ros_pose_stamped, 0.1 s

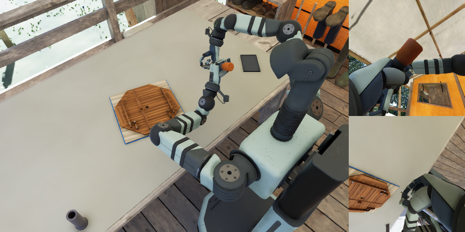R 547 -146 201, 25 85 -46, -59 -24 -77, 0, tips 15 32 91, 16 43 92, 5 37 58, -8 35 52. L 410 -173 302, -11 -97 21, -59 -11 -80, 0, tips 30 -53 86, 17 -31 58, 5 -30 57, -8 -28 51. Base. Camera -74 531 994, 48 -39 -79, -66 -75 -4
right_pose: {position: {x: 0.5475, y: -0.1458, z: 0.2008}, orientation: {x: -0.785, y: 0.334, z: 0.060, w: 0.518}}
right_gripper: {position: 0.0000}
right_thumb: {thumb_x: 0.0147, thumb_y: 0.0323, thumb_z: 0.0905}
right_index: {index_x: 0.0159, index_y: 0.0431, index_z: 0.0917}
right_middle: {middle_x: 0.0051, middle_y: 0.0368, middle_z: 0.0584}
right_ring: {ring_x: -0.0082, ring_y: 0.0346, ring_z: 0.0523}
left_pose: {position: {x: 0.4103, y: -0.1728, z: 0.3017}, orientation: {x: 0.154, y: -0.608, z: 0.730, w: 0.273}}
left_gripper: {position: 0.0000}
left_thumb: {thumb_x: 0.0297, thumb_y: -0.0534, thumb_z: 0.0863}
left_index: {index_x: 0.0167, index_y: -0.0308, index_z: 0.0578}
left_middle: {middle_x: 0.0047, middle_y: -0.0302, middle_z: 0.0570}
left_ring: {ring_x: -0.0079, ring_y: -0.0285, ring_z: 0.0513}
base: {forward: 0.0000, left: 0.0000, turn_left: 0.000}

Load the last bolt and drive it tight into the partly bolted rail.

right_pose: {position: {x: 0.5474, y: -0.1457, z: 0.2009}, orientation: {x: -0.785, y: 0.334, z: 0.060, w: 0.518}}
right_thumb: {thumb_x: 0.0151, thumb_y: 0.0333, thumb_z: 0.0902}
right_index: {index_x: 0.0162, index_y: 0.0420, index_z: 0.0907}
right_middle: {middle_x: 0.0050, middle_y: 0.0370, middle_z: 0.0580}
right_ring: {ring_x: -0.0082, ring_y: 0.0345, ring_z: 0.0516}
left_pose: {position: {x: 0.4102, y: -0.1730, z: 0.3023}, orientation: {x: 0.154, y: -0.609, z: 0.729, w: 0.272}}
left_gripper: {position: 0.0006}
left_thumb: {thumb_x: 0.0284, thumb_y: -0.0554, thumb_z: 0.0852}
left_index: {index_x: 0.0181, index_y: -0.0387, index_z: 0.0477}
left_middle: {middle_x: 0.0049, middle_y: -0.0392, middle_z: 0.0479}
left_ring: {ring_x: -0.0086, ring_y: -0.0375, ring_z: 0.0453}
